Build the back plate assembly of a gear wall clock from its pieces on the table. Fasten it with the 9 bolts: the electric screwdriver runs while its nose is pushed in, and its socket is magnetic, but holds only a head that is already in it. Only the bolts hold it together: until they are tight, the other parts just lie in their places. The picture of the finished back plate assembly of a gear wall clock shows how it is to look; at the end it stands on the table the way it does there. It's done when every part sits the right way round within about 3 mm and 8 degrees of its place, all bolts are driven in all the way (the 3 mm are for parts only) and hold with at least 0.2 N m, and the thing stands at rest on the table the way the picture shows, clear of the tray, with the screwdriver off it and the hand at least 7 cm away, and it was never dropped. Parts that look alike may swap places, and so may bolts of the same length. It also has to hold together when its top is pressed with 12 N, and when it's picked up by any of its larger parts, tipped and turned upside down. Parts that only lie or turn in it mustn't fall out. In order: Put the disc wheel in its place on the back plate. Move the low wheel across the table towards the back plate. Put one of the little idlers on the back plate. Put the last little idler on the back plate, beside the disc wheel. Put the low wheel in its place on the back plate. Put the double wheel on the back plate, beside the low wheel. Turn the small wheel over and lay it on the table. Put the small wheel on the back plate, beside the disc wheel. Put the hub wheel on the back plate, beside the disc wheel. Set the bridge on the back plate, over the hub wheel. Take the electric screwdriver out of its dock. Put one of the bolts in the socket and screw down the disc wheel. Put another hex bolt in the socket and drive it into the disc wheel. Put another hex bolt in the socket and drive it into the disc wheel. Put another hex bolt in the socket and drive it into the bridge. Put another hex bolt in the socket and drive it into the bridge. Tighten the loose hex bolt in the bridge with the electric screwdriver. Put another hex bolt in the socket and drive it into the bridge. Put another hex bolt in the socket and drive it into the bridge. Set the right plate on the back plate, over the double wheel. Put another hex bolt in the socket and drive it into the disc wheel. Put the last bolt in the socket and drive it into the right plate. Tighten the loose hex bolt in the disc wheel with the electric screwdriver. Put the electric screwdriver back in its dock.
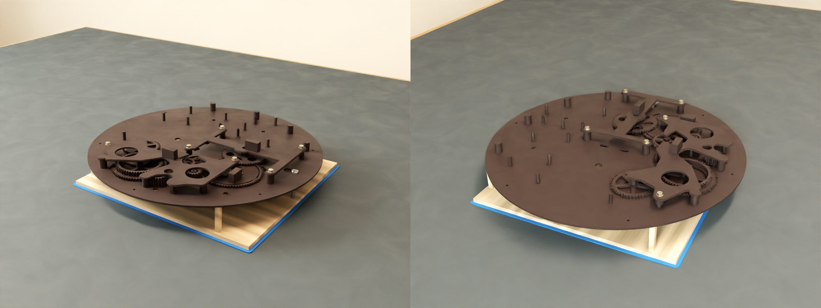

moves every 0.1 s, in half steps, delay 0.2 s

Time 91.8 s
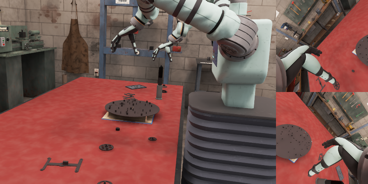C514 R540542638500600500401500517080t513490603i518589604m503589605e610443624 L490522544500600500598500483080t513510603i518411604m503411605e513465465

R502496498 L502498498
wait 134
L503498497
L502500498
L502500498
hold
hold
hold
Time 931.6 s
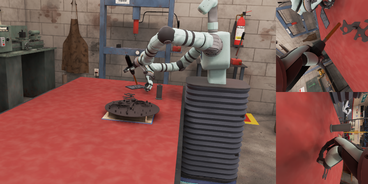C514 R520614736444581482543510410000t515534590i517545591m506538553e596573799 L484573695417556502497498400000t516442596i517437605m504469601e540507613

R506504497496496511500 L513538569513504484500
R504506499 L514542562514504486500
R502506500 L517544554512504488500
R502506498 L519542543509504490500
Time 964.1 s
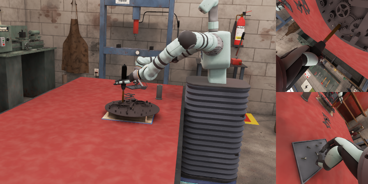C514 R504613781500600500463500407003t515528590i515551591m506536562e581555802 L475576622408519466528471408000t515442596i517437605m504469601e564509583

L499502504
L498502502
L498502500
L500502498
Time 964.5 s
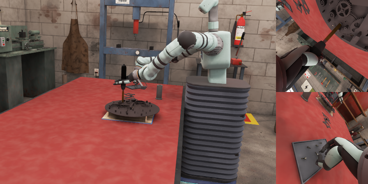C514 R504613781500600500463500407003t515528590i515551591m506536562e581555802 L475576622408519466527470409000t515442596i517437605m504469601e563509583

L502502498
L504502497
L506502499
hold
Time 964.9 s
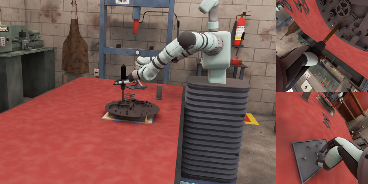C514 R504613781500600500463500407003t515528590i515551591m506536562e581555802 L475576622408520466527470408000t515442596i517437605m504469601e564509583

L502502500
hold
hold
Le554606461
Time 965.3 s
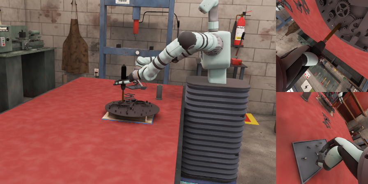C514 R504613781500600500463500407003t515528590i515551591m506536562e581555802 L475576622408520466528471408000t515442596i517437605m504469601e564509583

L502504502
Lt503487492i500511498m501504498
R501498496500496500500
R505508495500490500500 Lt502486491
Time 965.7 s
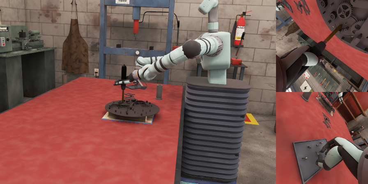C514 R504613781500600500463500407003t515528590i515551591m506536562e581556803 L475577622408520466527470408000t515443596i517438605m504468601e571521578

R507512495500490500500 L502500502t502483488i500508498
R507512495500492500500 Li500507498
R505510495500494500500 L502502500t502482488
R504508497 L502504498
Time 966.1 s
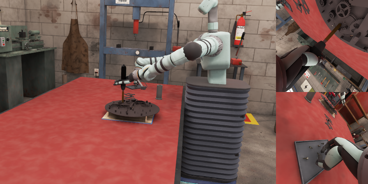C514 R505616780500600500469500405003t515528590i515551591m506536562e580557801 L475576622408520466528471408000t515444598i518440605m504468601e571521578

R502504498
Lt503482487i499507499
hold
Rt500501500 L502504500
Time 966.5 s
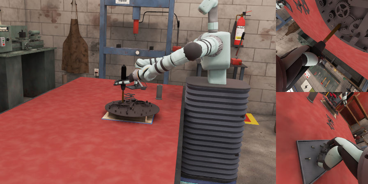C514 R505618779500600500471500404003t515528590i515551591m506536562e580558800 L475577622408520466528471408000t515445598i517440604m504468602e571522578

Rt500503499i500497499m500500499
Rt500505498i500496498m500500497 L500504500i500508499
R500500500t500506498i500495498
Ri501496499m500500497 L502504500
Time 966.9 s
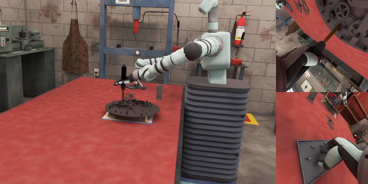C514 R505618779500600500471500404000t515531590i515548590m506536561e580558800 L475577622408520466528471408000t515444597i517439605m504468601e571522578

Rt500503499m500500497
R502498498t500496502i500502502m500500504
Rt500499501i500500501m500500504
Rt500502499i500497499m500500501 Lt502482488
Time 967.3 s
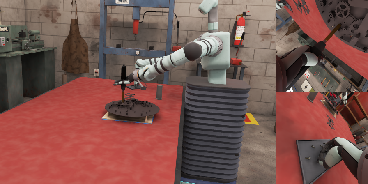C514 R505618779500600500471500404000t515534589i516546590m506536558e579558800 L475577622408520466527471408000t515444597i517439605m504468601e571522578

R502498500t500499501i500501501m500500499
Rt499499501i499502501m500500501
Ri499502502 Lt503480486i500507499
Rt500499501
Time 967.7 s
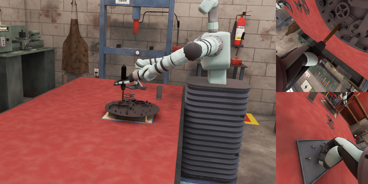C514 R505618779500600500471500404000t515532590i516546591m506536560e580558800 L475577622408520466527471408000t514445598i517439605m504468602e571522578

Ri499502501 Lt503480485
hold
Ri499502501
hold
hold
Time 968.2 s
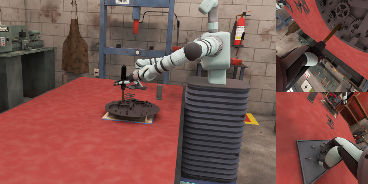C514 R505618779500600500471500404000t515532591i515547591m506536562e580558800 L475577622408520466527471408000t514444597i517439605m504468602e571522578

hold
R500500500
R500502500t500503500i500498501
Rt500505500i501496500
hold
Rt500501499i500499499 Lm501505497
Rt500502497i500497498m500500498
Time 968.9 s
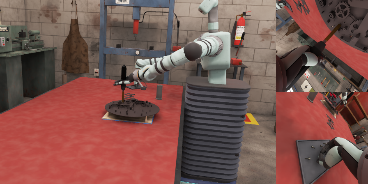C514 R505618779500600500471500404000t515534591i516545592m506536562e579558800 L475577622408520466528471408000t514444597i517439605m504468602e571522578

hold
Rm500500497 Lt503481486
Rt501503499m500500497 L500502500
Rt501504498i501496498
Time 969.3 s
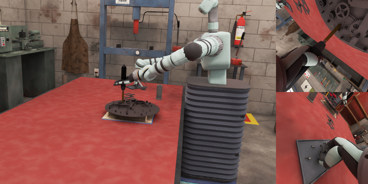C514 R505618779500600500471500404000t515534589i516545591m506536560e579558800 L475577622408520466528471408000t514444597i517439605m504468601e571522578

Rt501505498m500500497
L502502500
Rm500500497
L502500500
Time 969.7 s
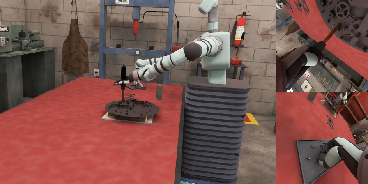C514 R505618779500600500471500404000t515534590i516545591m506536557e579558800 L475577622408520466528471408000t514444597i517439605m504468601e571522578

Rm500500498 L502492498
Rm500501498 L500482498
L500476498
L502472500t503480485
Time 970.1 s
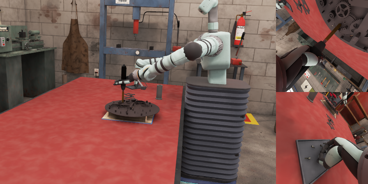C514 R505618779500600500470500404000t515534590i516545591m506536554e579558800 L475576622408520466527471408000t515444597i517439605m504468601e571521577

R504502501 L504482501
hold
hold
hold
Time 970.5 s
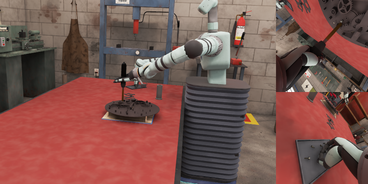C514 R505618779500600500470500404000t515534590i516545591m506537553e579558800 L475572621408519466528470409000t515444597i517439605m504468601e572519577

hold
hold
hold
hold
hold
hold
hold
hold
Lt503479484i500507499
hold
hold
hold
hold
hold
hold
hold
hold
hold
hold
hold
Lt503479483
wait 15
Lm501506497
Ri500495498
hold
Lm501506496
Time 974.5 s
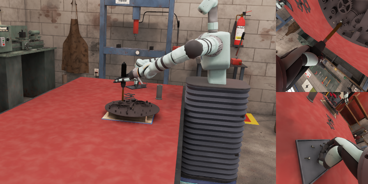C514 R505618779500600500470500404000t515534590i516545591m506537553e579558800 L475573621408518466528470409000t515443596i517438605m504468602e572519577

hold
hold
Lt503479484
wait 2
Lt503478483
Lt503478482
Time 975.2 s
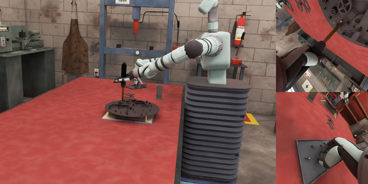C514 R505618779500600500471500404000t515534590i516545591m506537553e579558800 L475573621408518466528470409000t514443597i517438605m504468601e572519577

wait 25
Lt504478482
hold
R504498501 L503488504
R504488501500498502500 L504474512
R506480497503494504500 L506466523503502495500
R510474484506488509500 L509470541507504493500
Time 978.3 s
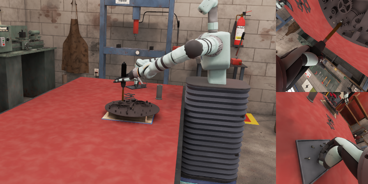C514 R505618779500600500471500404000t515534590i516545591m506537553e580558801 L475571622408519466528470409000t515443596i518438605m504468601e572517577

R515476471507482515500 L510482557511504490500
R521488458507476519500 L510494569512506488500
R524496447508472523500 L511500575512508488500
R528500439507468527500 L514502583514508488500t503478482
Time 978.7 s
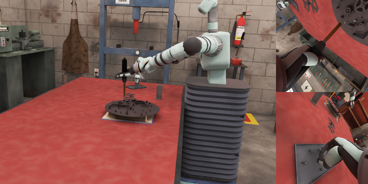C514 R507613775491599504481503402000t515534590i516545591m506537553e584559804 L476567632408526470524474406000t515443596i518438605m504468601e568515579

R531500432505466530500 L514502587514508486500
R533500432503466530500i501495497 L516500586514508486500e459506533
R536500435501466530500 L516500586514506486500
R533500440499466529500 L514500587514506486500
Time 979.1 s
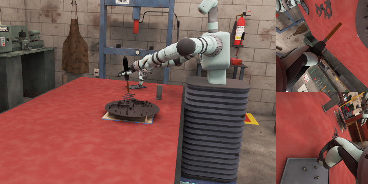C514 R512614760469595505505507400000t515534590i516545591m506537553e591565804 L478569650410537478516482403000t515443596i518438605m504468601e561517585

R527502443498470525500 L512502587514508488500
R520500448498474523500 L512506585514508488500
R516498453495476521500 L512510583514508486500
R517498459495478517500 L514512587514508486500e462516551
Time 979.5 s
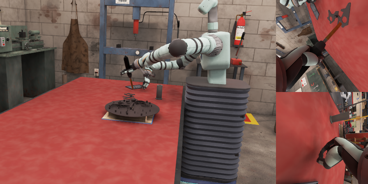C514 R517614747450586495527510404000t515534590i516545591m506537553e596571802 L481571670413548487510491401000t515443596i518438605m504468601e552521593

R516496465494482515500 L517516590514508488500
R512496472494486513500 L517520588514508488500
R509500478496488511500 L516528585514508486500
R508504487497490507500 L516534583514508486500t504478481
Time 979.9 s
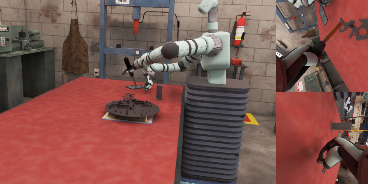C514 R520614738440578483540511409000t515534590i516544591m506537553e598574800 L483575690418557497504500400000t515443596i518438605m504468601e545527605

R505508493499494504500 L515534579514506488500
R502510498 L514532573512506490500
R502508500 L514532562511506490500t503478482
R504506499 L521532551509506492500
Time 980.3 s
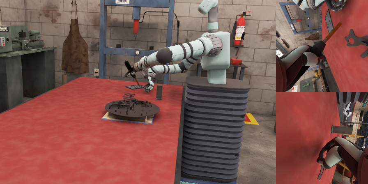C514 R520616735438575478545512411000t515534590i516544591m506537553e599576798 L486584708424565507499510401000t515442596i518438605m504468601e541536617

R504504499t501504498 L525532538505504495500
R502502500 L525530528504502497500
R502500498 L523524518e505526519
L518518511
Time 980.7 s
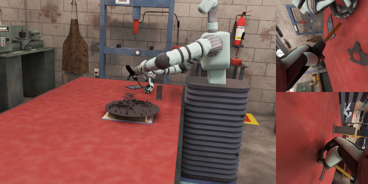C514 R521617735438575478545512411000t515534590i516544591m506537553e599576798 L490592719428568513497515401000t515443596i518438605m504468601e541545624

R502500500 L513514508
hold
hold
hold
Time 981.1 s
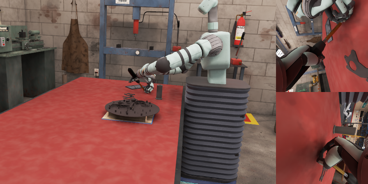C514 R521617735438575478545512411000t515534590i516544591m506537553e599576797 L493597722428568513496516401000t515443596i518438605m504468601e542548626

hold
Lt504477481
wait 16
Lt503477480
hold
hold
hold
hold
hold
hold
hold
hold
hold
Lt504478481
L502498498
L501500494
L503502493
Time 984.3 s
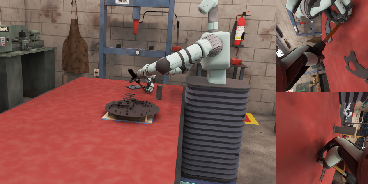C514 R521617735438575478545512411000t515534590i516544591m506537553e599576797 L493596722428568514496516401000t515442596i518438605m504468601e543548625

L504504497
L504502499
Rt500504499
hold
